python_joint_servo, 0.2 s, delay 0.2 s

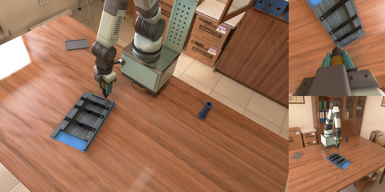R joints -1 22 -2 137 2 21 4, 321 -37 951, 0 0 -100, -13 -99 0, 36. Camera 781 397 1703, -56 -28 -78, -57 81 12
arm.servo_j([-0.012, 0.386, -0.038, 2.398, 0.042, 0.359, 0.066])
arm.gripper.move(0.036)

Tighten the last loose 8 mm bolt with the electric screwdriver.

arm.servo_j([-0.012, 0.389, -0.037, 2.411, 0.043, 0.343, 0.066])
arm.gripper.move(0.000)
